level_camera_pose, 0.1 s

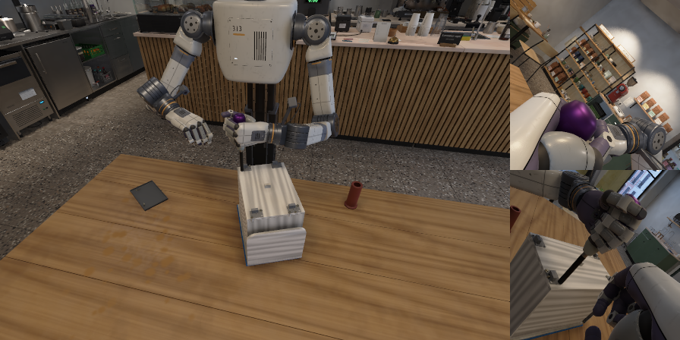R -167 441 682, 29 94 -19, 79 -34 -51, 4, tips 17 33 106, 18 61 108, 6 44 74, -10 40 66, -21 39 60. L -93 345 689, -78 -8 62, 61 9 79, 0, tips 36 -65 102, 20 -35 71, 6 -35 70, -9 -32 63, -21 -31 61. Base. Camera 712, 0 62 79, 100 0 0
R458610420529594481579466449004t500500500i500500500m500500500r500500500l500500500 L477586422422492562561509579000t500500500i500500500m500500500r500500500l500500500 B500500500

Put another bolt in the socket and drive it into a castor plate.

R458610420529594482579466449004 L477588422422490562561508579000t497495498i502493482m502489487r499491491l501491488
